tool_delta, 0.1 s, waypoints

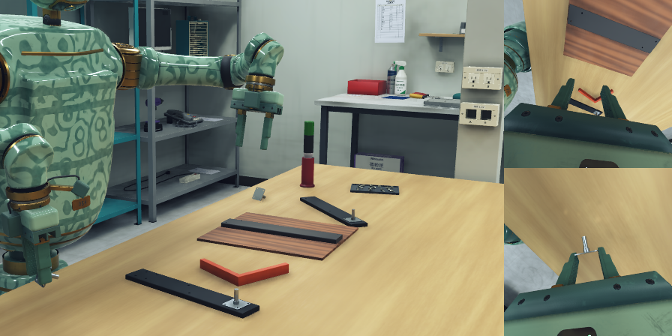R -351 413 1137, 4 99 9, 64 4 -77, 37. L 4 268 1618, -12 98 -18, 93 5 -36, 50. Base. Camera 502, 0 20 98, 100 -2 0

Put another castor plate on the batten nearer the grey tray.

R574503486508525489490 L463503522506484438500 B500500500
